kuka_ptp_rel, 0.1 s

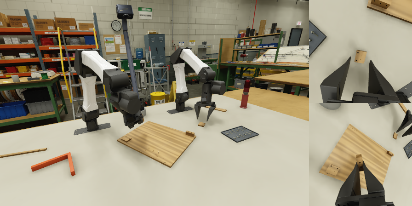R joints 23 17 95 69 55 39, 295 -67 883, -25 53 -81, 33 84 44, 13. L joints -13 -10 134 52 81 113, 311 288 802, 10 -13 -99, -82 -58 0, 52. Camera 891 -222 1161, -88 34 -33, 38 93 -5

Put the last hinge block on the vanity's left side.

R: PTP_REL {A1 2.43, A2 0.54, A3 -0.15, A4 -0.49, A5 1.79, A6 -0.11}
R: GRIP(3.1)
